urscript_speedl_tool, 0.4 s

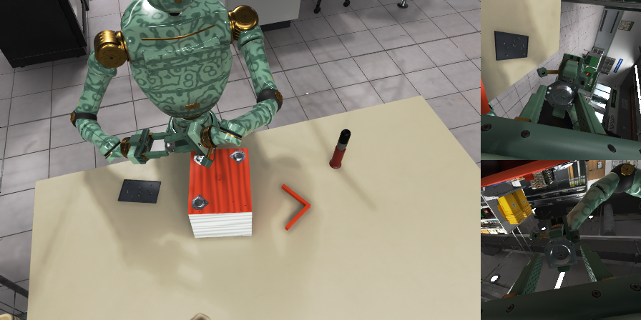R -249 920 716, 95 -28 -13, 14 0 99, 62. L -228 917 713, -90 42 12, -42 -91 6, 46. Base. Camera 1219, -1 82 58, 100 2 0

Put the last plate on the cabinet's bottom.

speedl(in_tool([0.001, 0.000, -0.011, 0.00, 0.00, 0.00]), a=5) # right
rq_move(111) # right
speedl(in_tool([0.000, -0.001, -0.011, 0.00, 0.00, 0.00]), a=5) # left
rq_move(171) # left
set_base([0.000, 0.000, 0.000])
